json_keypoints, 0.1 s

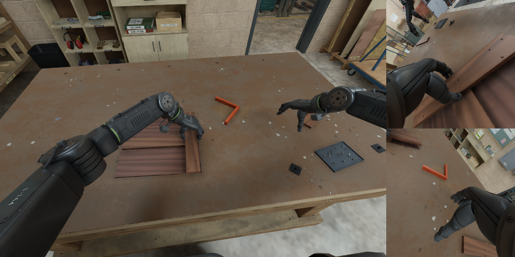R 542 -431 103, 0 0 -100, 94 35 0, 81, tips 13 -10 103, 18 89 104, 3 90 105, -11 90 102, -24 88 86. L 562 -56 31, 0 0 -100, 7 100 0, 44, tips 14 -11 104, 20 -67 105, 6 -67 105, -8 -36 47, -18 -35 43. Base. Camera 131 -12 588, 65 -8 -76, -12 -99 0
{"right": {"points": [541.4, -431.9, 223.0, 494.4, -448.7, 102.8, 588.8, -414.0, 103.2], "thumb": [12.6, -10.3, 103.3], "index": [17.7, 89.0, 104.3], "middle": [3.3, 89.5, 105.3], "ring": [-10.5, 89.9, 102.2], "little": [-23.7, 87.9, 85.7]}, "left": {"points": [562.8, -56.0, 151.1, 564.5, -24.4, 31.0, 560.2, -88.0, 31.1], "thumb": [13.5, -10.5, 104.5], "index": [20.1, -66.9, 105.3], "middle": [5.6, -66.8, 105.3], "ring": [-8.3, -36.3, 46.8], "little": [-17.8, -34.8, 42.6]}, "base": [0.0, 0.0, 0.000]}

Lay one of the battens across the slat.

{"right": {"points": [541.9, -431.9, 222.7, 494.8, -448.7, 102.6, 589.2, -414.0, 102.9], "thumb": [12.5, -10.3, 103.3]}, "left": {"points": [561.3, -54.7, 150.1, 562.5, -30.3, 30.1, 559.2, -79.3, 30.2], "thumb": [16.1, -42.6, 95.5], "index": [18.3, -49.3, 102.2], "middle": [4.8, -50.8, 101.1], "ring": [-8.4, -35.7, 46.8], "little": [-17.6, -34.8, 42.6]}}
